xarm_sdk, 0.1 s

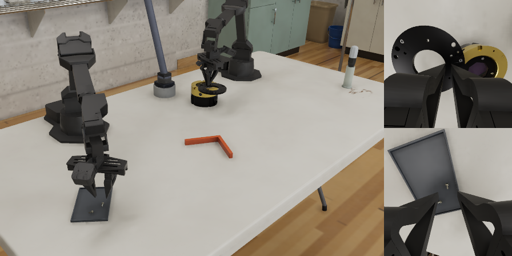R 508 -671 47, 0 0 -100, 79 61 0, 30. L 246 25 120, -1 0 -100, -96 29 1, 7. Camera 1310 -1138 703, -63 63 -45, 70 71 2
right.set_servo_cartesian([507.6, -671.2, 46.9, 179.9, 0.2, 127.7])
right.set_gripper_position(386)
left.set_servo_cartesian([245.6, 25.5, 119.8, 179.5, -0.1, -107.0])
left.set_gripper_position(95)

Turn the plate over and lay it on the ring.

right.set_servo_cartesian([507.6, -671.2, 47.0, 179.9, 0.3, 127.7])
right.set_gripper_position(388)
left.set_servo_cartesian([226.7, 31.7, 123.4, 179.9, -0.5, -96.6])
left.set_gripper_position(43)
